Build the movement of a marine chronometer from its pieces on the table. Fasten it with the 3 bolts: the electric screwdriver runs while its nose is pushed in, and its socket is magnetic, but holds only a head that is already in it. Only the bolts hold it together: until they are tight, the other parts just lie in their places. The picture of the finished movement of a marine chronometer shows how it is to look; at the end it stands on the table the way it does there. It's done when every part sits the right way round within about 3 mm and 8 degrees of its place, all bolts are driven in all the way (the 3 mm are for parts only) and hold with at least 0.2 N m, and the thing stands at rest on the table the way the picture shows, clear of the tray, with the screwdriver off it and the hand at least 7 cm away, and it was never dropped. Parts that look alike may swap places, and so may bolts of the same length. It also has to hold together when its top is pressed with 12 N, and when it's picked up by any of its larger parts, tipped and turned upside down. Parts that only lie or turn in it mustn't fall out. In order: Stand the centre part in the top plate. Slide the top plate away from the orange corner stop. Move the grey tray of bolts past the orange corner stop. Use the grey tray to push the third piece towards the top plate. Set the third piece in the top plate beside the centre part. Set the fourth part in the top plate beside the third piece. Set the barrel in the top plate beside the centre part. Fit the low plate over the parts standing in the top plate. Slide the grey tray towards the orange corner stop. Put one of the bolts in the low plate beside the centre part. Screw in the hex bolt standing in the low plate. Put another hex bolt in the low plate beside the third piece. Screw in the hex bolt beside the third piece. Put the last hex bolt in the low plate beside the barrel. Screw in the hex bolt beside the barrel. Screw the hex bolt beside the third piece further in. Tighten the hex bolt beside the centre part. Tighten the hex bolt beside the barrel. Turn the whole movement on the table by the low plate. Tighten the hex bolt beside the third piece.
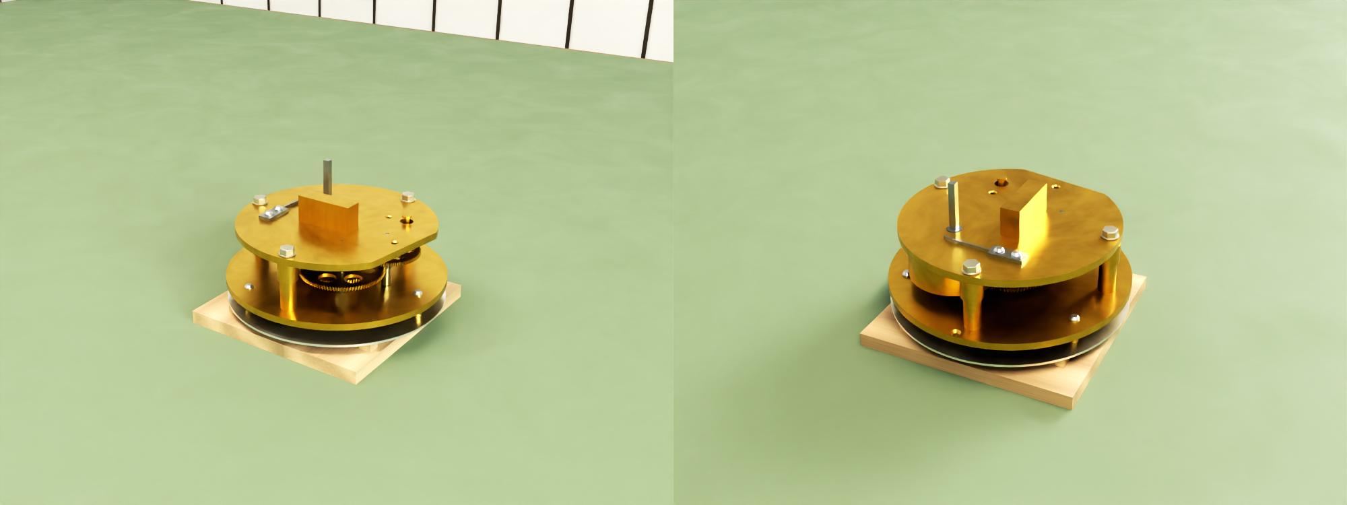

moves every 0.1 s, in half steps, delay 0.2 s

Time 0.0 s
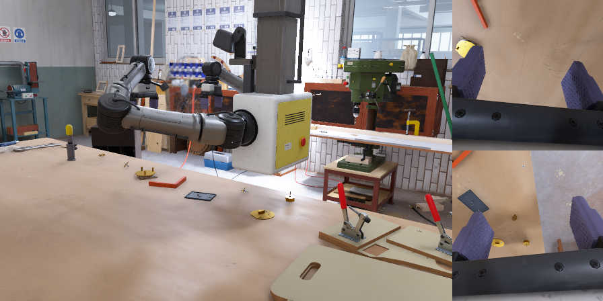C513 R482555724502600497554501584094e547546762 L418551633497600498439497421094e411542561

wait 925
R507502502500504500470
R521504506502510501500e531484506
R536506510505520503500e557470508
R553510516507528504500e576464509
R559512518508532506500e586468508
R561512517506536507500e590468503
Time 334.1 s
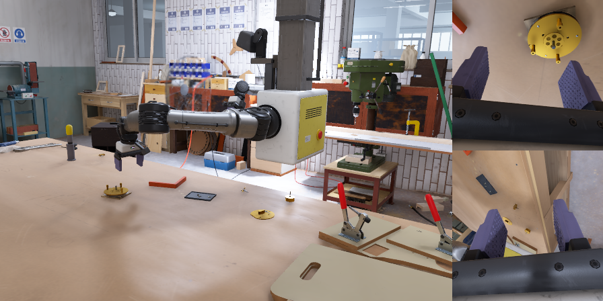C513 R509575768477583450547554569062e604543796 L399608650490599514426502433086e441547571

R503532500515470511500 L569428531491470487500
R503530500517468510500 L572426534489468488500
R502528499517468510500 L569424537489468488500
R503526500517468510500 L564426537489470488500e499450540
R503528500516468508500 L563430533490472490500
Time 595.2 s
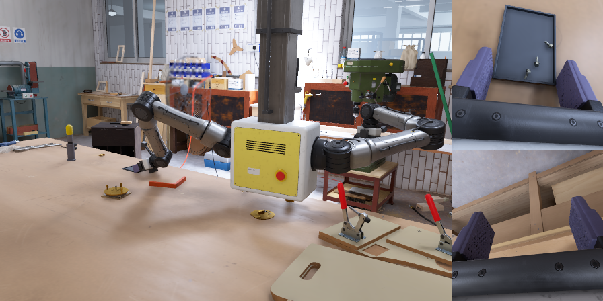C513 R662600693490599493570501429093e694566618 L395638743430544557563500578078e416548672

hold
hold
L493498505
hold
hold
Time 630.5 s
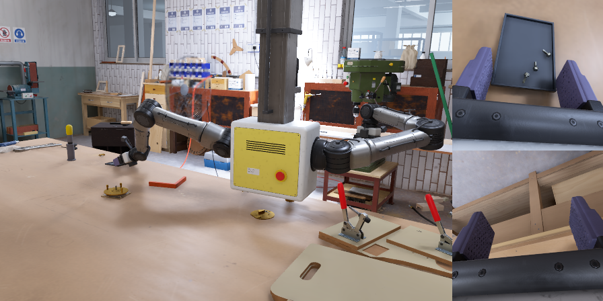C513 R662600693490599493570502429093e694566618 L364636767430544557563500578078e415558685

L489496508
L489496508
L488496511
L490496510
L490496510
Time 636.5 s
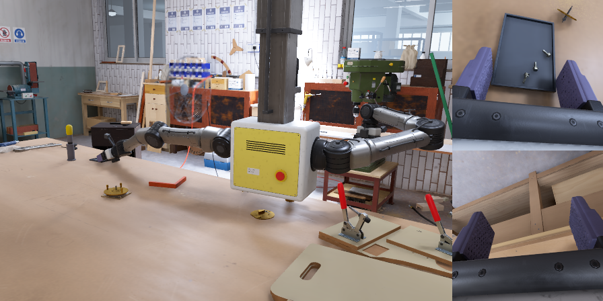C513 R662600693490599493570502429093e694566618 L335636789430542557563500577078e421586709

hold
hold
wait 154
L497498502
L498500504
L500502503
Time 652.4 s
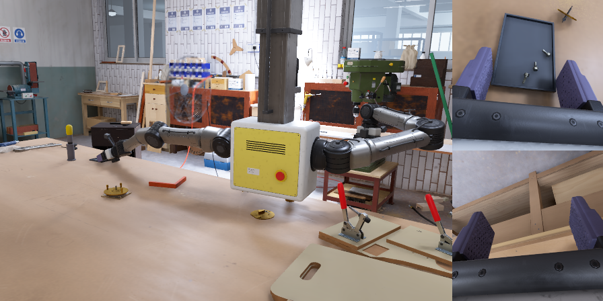C513 R662600693490599493570502429093e694566618 L335636789430542557563500577078e421586709

L500502503
L498506501498500501514
L498504501498500501510
hold
hold
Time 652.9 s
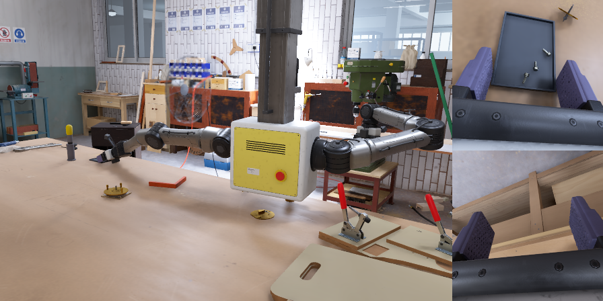C513 R662600693490599493570502429093e694566618 L335637790429542557563500578078e422587709

hold
hold
hold
hold
L503498500
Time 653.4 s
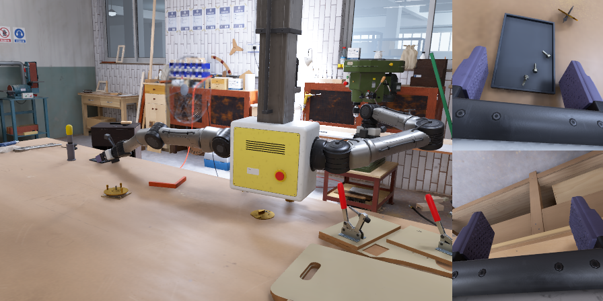C513 R661600693490599493570502429093e694566618 L335637790429542557563501578088e422588709

L503496498
L503498498
L505502497
L505504497
L502502496
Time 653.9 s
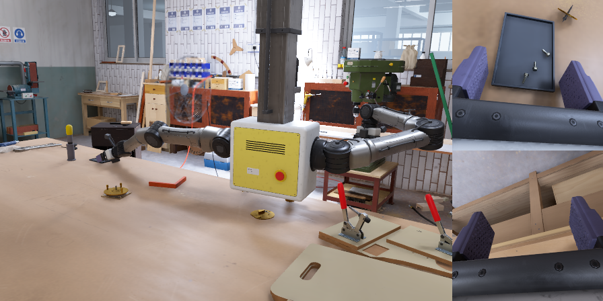C513 R661600693490599493570502429093e694566618 L336637789429542557563501578088e421586709

L503502498
L503500498
hold
hold
hold
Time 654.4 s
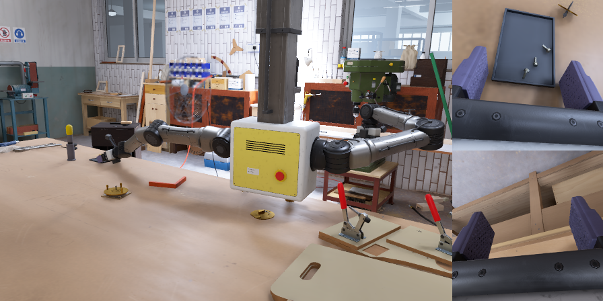C513 R661600693490599493570502429093e694566618 L337637789429542557563501578088e421584708

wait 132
L502500499500500500460
L502500499500500500460
L500498500500500500460
hold
L500500500500500500460
L500500500500500500490
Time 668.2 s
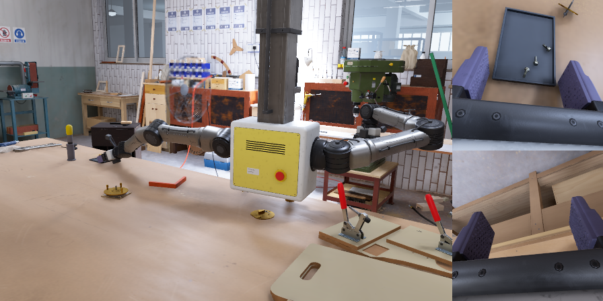C513 R661600693490599493570502429093e694566618 L337637788429542557563501578081e421584708

L500500500500500500490
L500500500500500500490
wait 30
L500498500
L498494501502500499500
L498490501503500500500
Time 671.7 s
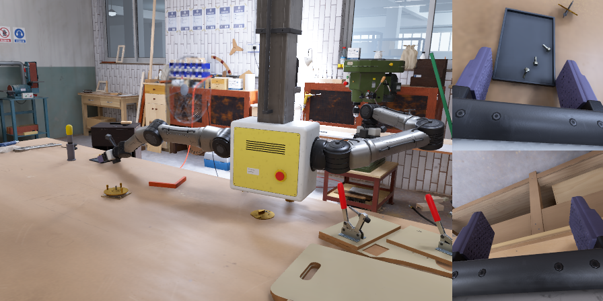C513 R661600693490599493570502429093e694566618 L337637788429542557563501578078e421583708

L497488502
L497488502505500504500
L495490503506500505500
L493490505506500505500
L495488506506500505500
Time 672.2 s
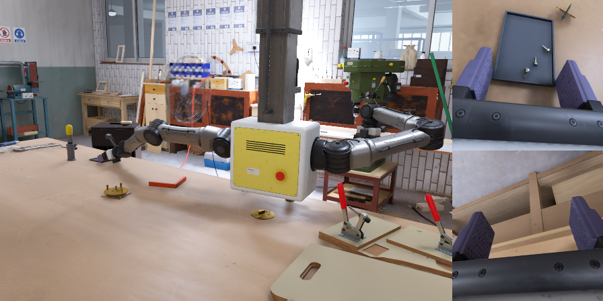C513 R662600693490599493570502429093e694566618 L337636788429540558563500578078e420583708

L495486506506500505500
L492488506505502507500
L492492506503502505500
L493494507504500502500
L493494507
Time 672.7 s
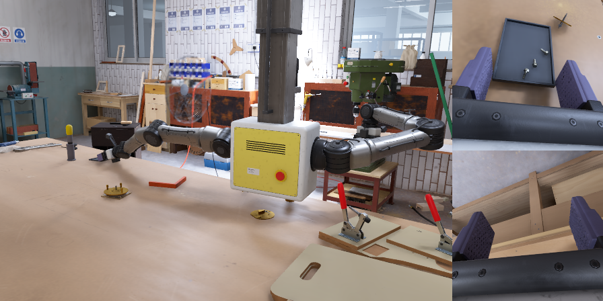C513 R662600693490599493570502429093e694566618 L336634789427534560564500577078e420584707

L493496507501500502500
L492496506
L492496506
L493496507
L495496506
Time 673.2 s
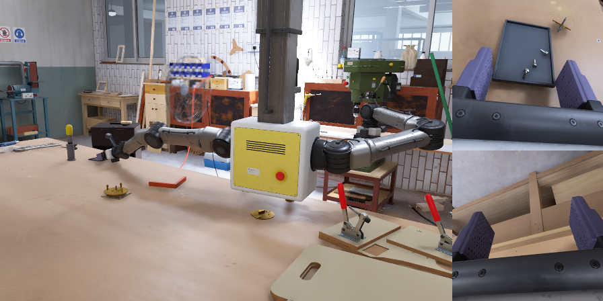C513 R662600693490599493570502429093e694566618 L335634790427533560563500577078e421587708

L495496506
L493496507
L493496507
L493496507
L493496507
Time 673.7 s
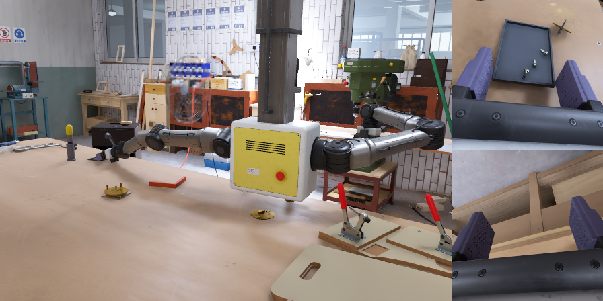C513 R662600693490599493570502429093e694566618 L333634791427533560563500577078e422590710

L493496507
L493498507
L492498506
L495496506
hold
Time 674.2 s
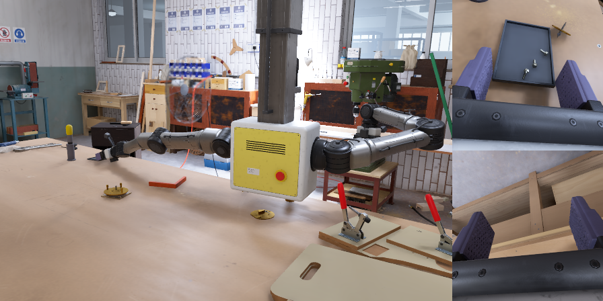C513 R662600693490599493570502429093e694566618 L332634792427533560563500577078e424594712

hold
hold
hold
hold
hold
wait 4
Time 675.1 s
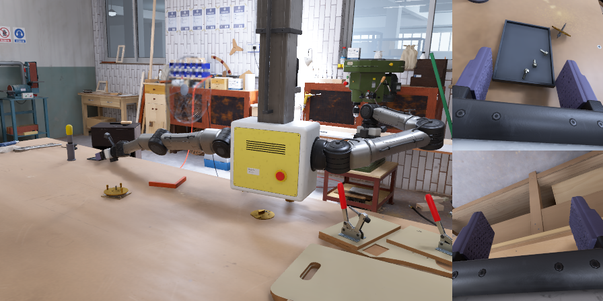C513 R662600693490599493570502429093e694566618 L332634793427533560563500578078e424596713

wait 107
L498496504
L501496504
L503494508
L504496509501502502500
L507498510
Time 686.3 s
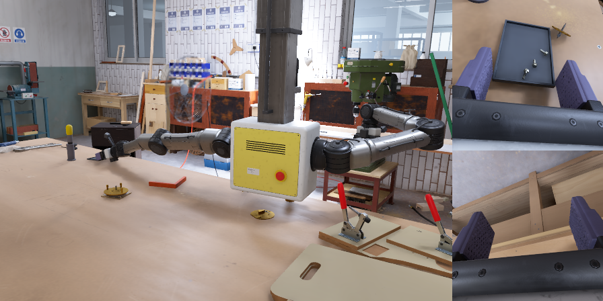C513 R662600693490599493570502429093e694566618 L332634793427533559563500578078e424595713

L507498510
L507498510
L507498510
L507498510
L507498510
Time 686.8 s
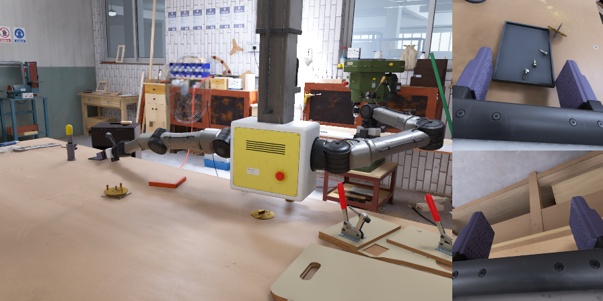C513 R661600693490599493570502429093e694566618 L333634794426532559563500578078e424594713

L508498509
L507498507
L507498507
L509498506
L510498508
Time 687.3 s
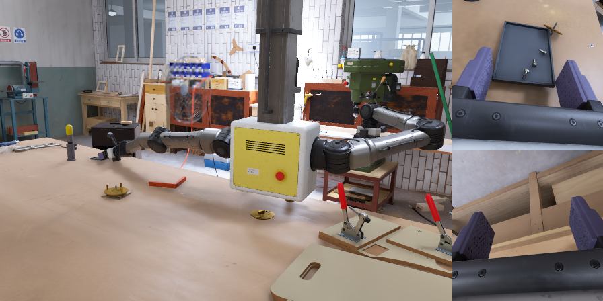C513 R661600693490599493570502429093e694566618 L335634795426532559562500578078e424593712

L509496506
L509498506
L508498504
L511498505
L511496505
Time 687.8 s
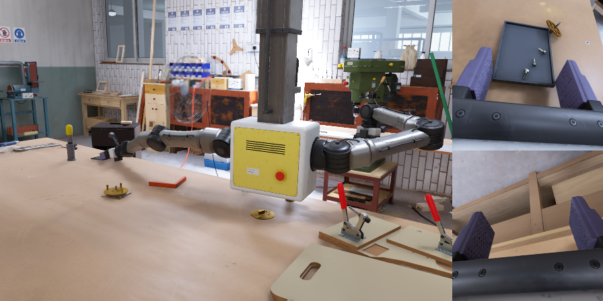C513 R661600693490599493570502429093e694566618 L337634796426532559563500578078e423591711

L509496506
L508498504
L508498504
L508498504
L509498506
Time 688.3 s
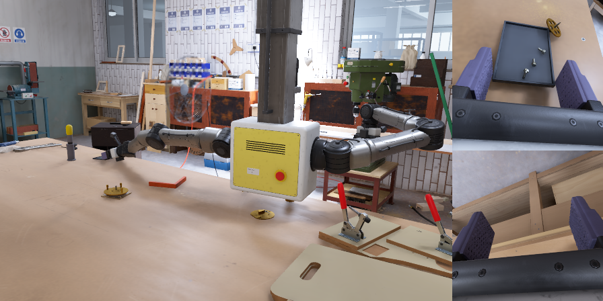C513 R661600693490599493570502429093e694566618 L339634796426532560563501578078e422588710

L509498506
L508496504
hold
hold
hold
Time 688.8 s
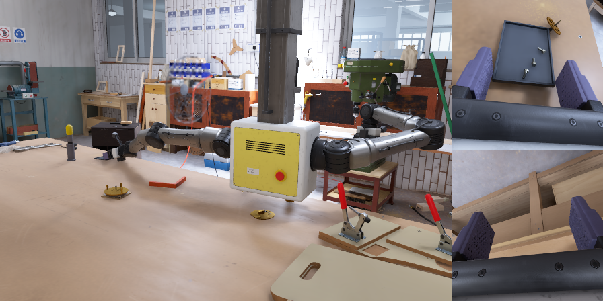C513 R661600693490599493570502429093e694566618 L341634797426532559563501578078e422587710

hold
hold
hold
hold
hold
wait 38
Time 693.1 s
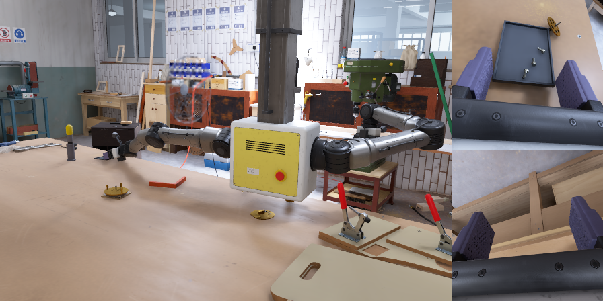C513 R661600693490599493570502429093e694566618 L341634797426532560563501578078e422587709

hold
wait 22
L502496499
L503496498
L504496495
L507498493
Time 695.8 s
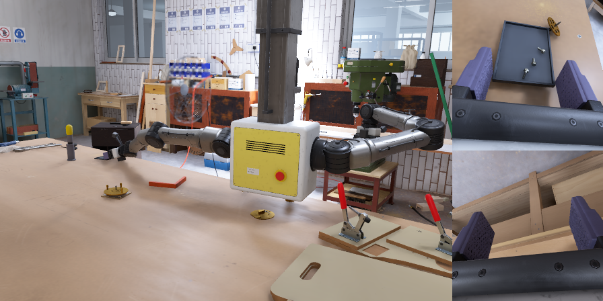C513 R661600693490599493570502429093e694566618 L342634797427532560563501577078e421586709

L506498491
L509500492
L509498492502500499500
L510498493
L510498493
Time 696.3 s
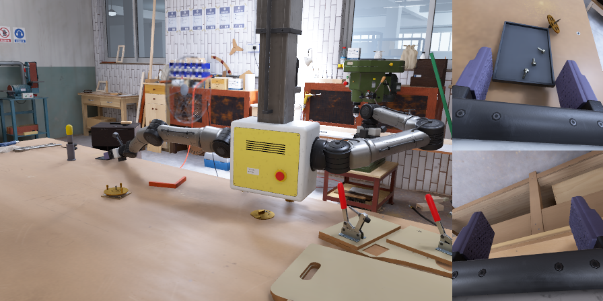C513 R661600693490599493570502429093e694566618 L343634795427532560564501577078e420583707

L511498495
L511496495
L511496495
L510496498
L511498502
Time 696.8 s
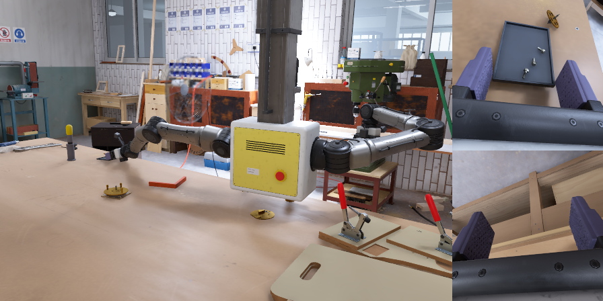C513 R661600693490599493570502429093e694566618 L346634793427532560564500577078e419579705

L512498506
L511498509
L512498511
L511500512
L510498515
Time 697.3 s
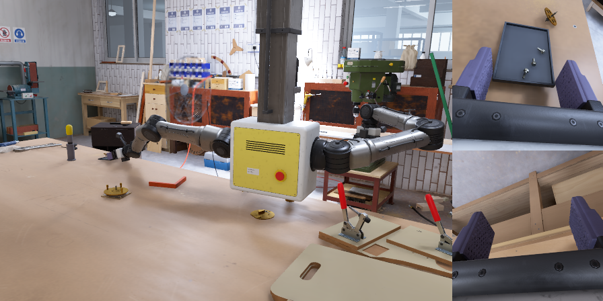C513 R661600693490599493570502429093e694566618 L348633793426532560563500578078e419578705

L510498515
L510498515
L510498515
L508498514
L508496514
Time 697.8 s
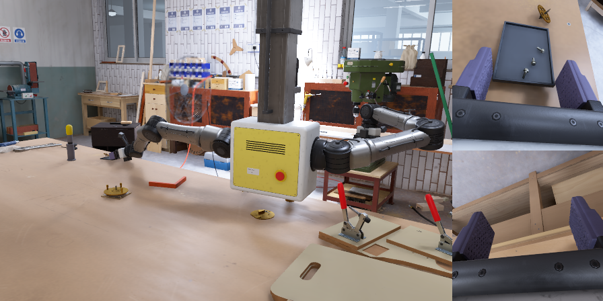C513 R661600693490599493570502429093e694566618 L350634796426532560563500578078e419579705

L506496513
L507498514
L507498514
L510498515
L509496513
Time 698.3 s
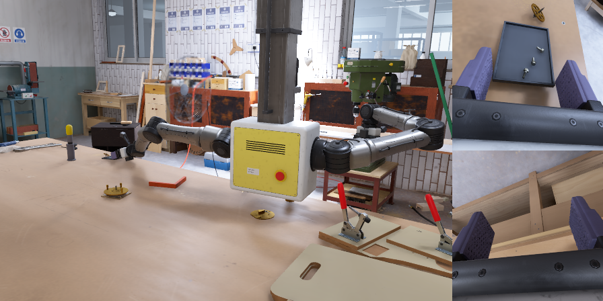C513 R661600693490599493570502429093e694566618 L352634798426532560563500578078e420580706

L508496511
L508496511
L509496513
L507498514
L507498514
